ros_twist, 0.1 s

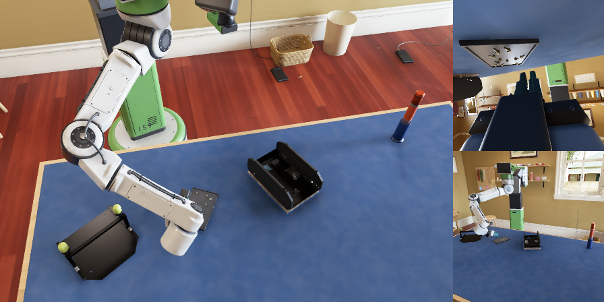R 632 -55 819, -77 34 -55, -40 -91 0, 8. Base. Camera 1274 -228 1819, -59 30 -75, 45 89 0

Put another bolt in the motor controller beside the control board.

twist: {linear: {x: -0.017, y: 0.039, z: -0.027}, angular: {x: 0.16, y: 0.23, z: -0.90}}
gripper: {position: 0.009}
cmd_vel: {linear: {x: 0.000, y: 0.000}, angular: {z: 0.00}}
